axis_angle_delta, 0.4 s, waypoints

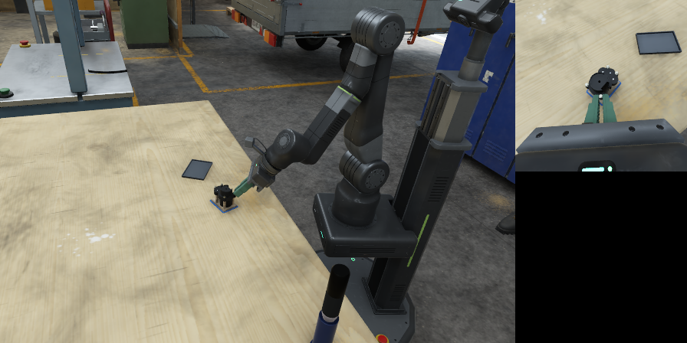R 458 76 820, 61 -11 -78, -17 -99 0, 6. Base. Camera 494 1000 1488, -8 -84 -54, -100 5 6

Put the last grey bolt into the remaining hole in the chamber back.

position: 0.0 0.0 -0.3; gripper: 0.0
base: 0.0 0.0 0.0
